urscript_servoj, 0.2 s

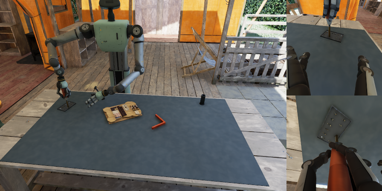R joints 50 70 -74 104 -63 -21 8, 457 -398 129, 15 2 -99, -30 95 -3, 27, tips 0 -14 143, 23 -4 145, 0 31 146, -23 -1 145. L joints 17 8 -43 71 -52 -4 92, 420 -178 89, 0 -91 -42, -100 0 0, 126, tips 0 76 145, 23 -102 130, 0 -74 147, -23 -102 129. Torso joints 865. Base. Camera 1810 429 987, -85 -7 -52, -8 100 0
servoj([0.8665, 1.2212, -1.2893, 1.8086, -1.0909, -0.3643, 0.1441]) # right
rq_move(200) # right
set_thumb([0.000, -0.014, 0.143]) # right
set_index([0.023, -0.004, 0.145]) # right
set_middle([0.000, 0.031, 0.146]) # right
set_ring([-0.023, -0.001, 0.145]) # right
servoj([0.3037, 0.1432, -0.7482, 1.2403, -0.9048, -0.0721, 1.6119]) # left
rq_move(0) # left
set_thumb([0.000, 0.076, 0.145]) # left
set_index([0.023, -0.102, 0.130]) # left
set_middle([0.000, -0.074, 0.147]) # left
set_ring([-0.023, -0.102, 0.129]) # left
set_torso([0.865])
set_base([0.000, 0.000, 0.0000])

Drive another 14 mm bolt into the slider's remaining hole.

servoj([0.9286, 1.2157, -1.3410, 1.7597, -1.0713, -0.2835, -0.1903]) # right
rq_move(231) # right
set_thumb([0.000, 0.006, 0.133]) # right
set_index([0.023, -0.005, 0.145]) # right
set_middle([0.000, -0.002, 0.134]) # right
set_ring([-0.023, -0.002, 0.145]) # right
servoj([0.3024, 0.1451, -0.7464, 1.2491, -0.9069, -0.0763, 1.6173]) # left
set_index([0.023, -0.103, 0.128]) # left
set_torso([0.863])
set_base([0.000, 0.000, 0.0001])
